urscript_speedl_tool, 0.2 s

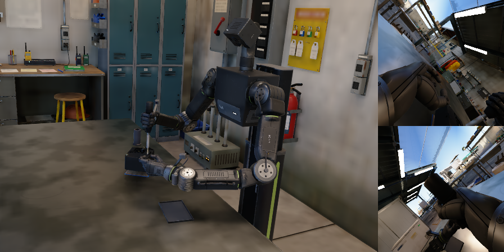R -114 423 1520, 65 -8 -76, -76 -16 -63, 0, tips 31 54 85, 16 29 61, 4 27 61, -7 24 58, -18 23 57. L -132 541 1384, -44 -15 89, 90 2 44, 9, tips 15 -24 90, 15 -55 91, 6 -37 62, -8 -34 55, -18 -33 50. Base. Camera 699, 2 28 96, 100 -6 0

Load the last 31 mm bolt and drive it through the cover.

speedl(in_tool([-0.011, 0.000, 0.000, 0.00, -0.01, 0.01]), a=5) # right
rq_move(255) # right
set_thumb([0.000, 0.000, 0.000]) # right
set_index([0.000, 0.000, 0.000]) # right
set_middle([0.000, 0.000, 0.000]) # right
set_ring([0.000, 0.000, 0.000]) # right
set_little([0.000, 0.000, 0.000]) # right
speedl(in_tool([0.000, 0.000, 0.000, 0.00, 0.00, 0.00]), a=5) # left
rq_move(226) # left
set_thumb([0.000, 0.000, 0.000]) # left
set_index([0.000, 0.000, 0.000]) # left
set_middle([0.000, 0.000, 0.000]) # left
set_ring([0.000, 0.000, 0.000]) # left
set_little([0.000, 0.000, 0.000]) # left
set_base([0.000, 0.000, 0.00])
